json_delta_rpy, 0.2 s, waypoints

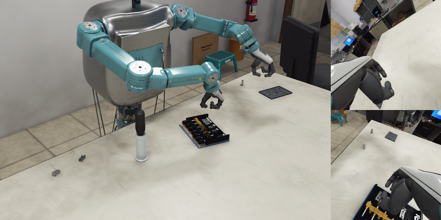R 439 103 77, -37 -17 -91, 32 90 -30, 6, tips 18 32 106, 18 63 108, 6 43 74. L 501 401 161, 0 0 -100, -77 -64 1, 7, tips 18 -32 106, 18 -63 108, 6 -44 75. Base. Camera 1330 -958 823, -65 59 -48, 67 74 0

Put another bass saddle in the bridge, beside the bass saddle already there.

{"right": {"position": {"x": -0.2, "y": -0.6, "z": 0.1}, "grip": 0.07, "thumb": {"thumb_x": -0.1, "thumb_y": -0.2, "thumb_z": 0.0}, "index": {"index_x": 0.0, "index_y": -0.2, "index_z": 0.0}, "middle": {"middle_x": 0.0, "middle_y": 0.2, "middle_z": 0.3}}, "left": {"position": {"x": -0.3, "y": -0.6, "z": 0.5}, "thumb": {"thumb_x": 0.0, "thumb_y": 0.2, "thumb_z": 0.0}, "index": {"index_x": 0.0, "index_y": 0.1, "index_z": -0.1}, "middle": {"middle_x": 0.0, "middle_y": 0.0, "middle_z": 0.1}}, "base": {"forward": -7.9, "left": -13.2, "turn_left": 0.0}}
